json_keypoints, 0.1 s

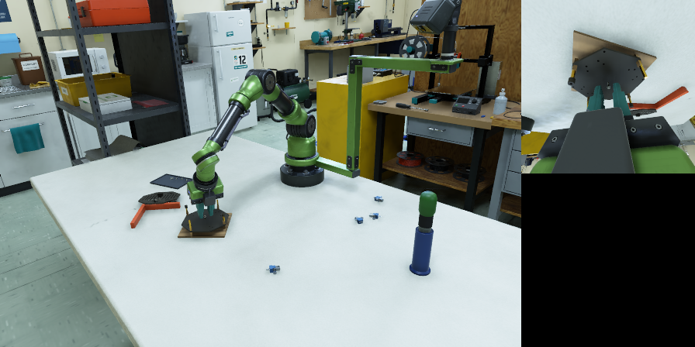R 467 53 56, -11 -39 -91, 97 -26 0, 20. Camera 946 965 590, -56 -73 -38, -77 63 -6
{"arm": {"points": [479.7, 100.7, 165.9, 447.7, 58.5, 56.3, 486.5, 48.1, 56.3]}}

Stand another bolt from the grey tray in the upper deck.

{"arm": {"points": [473.0, 72.3, 176.2, 447.4, 58.2, 58.1, 486.3, 48.0, 57.8]}}
